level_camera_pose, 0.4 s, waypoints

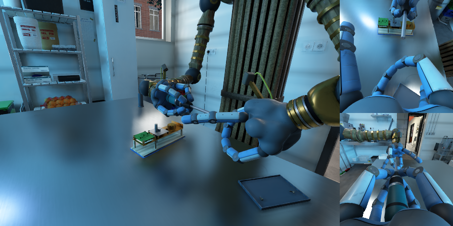R 57 141 530, 58 6 -81, -61 69 -39, 24, tips 0 -21 178, 20 1 178, -2 23 178, -23 -2 178. L 154 206 394, -48 61 62, 18 -63 76, 0, tips 0 9 163, 134 0 167, 0 -10 164, -135 0 166. Base. Camera 345, 0 32 95, 100 -1 0
R514535382558506419439569461024t500500500i500500500m500500500r500500500 L538551348452561562518437576000t500500500i500500500m500500500r500500500 B500500500

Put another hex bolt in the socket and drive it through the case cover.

R516535382558501419442571460010t500529481i462500471m502461471r539500472 L538547349447546571544444570000t500498499i501500499m500504498
